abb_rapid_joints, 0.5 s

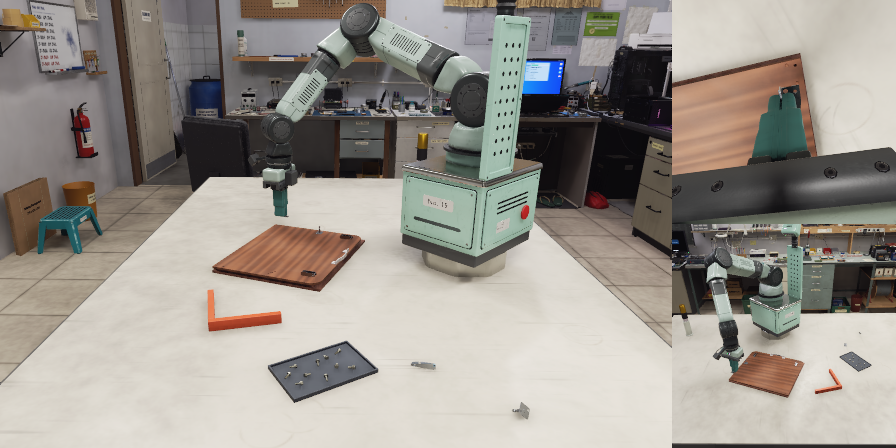R joints -2 62 36 98 -55 40 -134, 445 199 65, -1 -1 -100, 39 -92 1, 0. Camera -596 1012 487, 67 -66 -33, -70 -72 1
MoveAbsJ [-1.9,62.2,36.4,97.8,-54.7,40.1,-134.5], vmax, fine, tool0;
g_MoveTo 0.2;

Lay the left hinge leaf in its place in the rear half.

MoveAbsJ [-4.3,64.6,35.8,95.3,-56.0,39.7,-134.7], vmax, fine, tool0;
g_MoveTo 0.0;
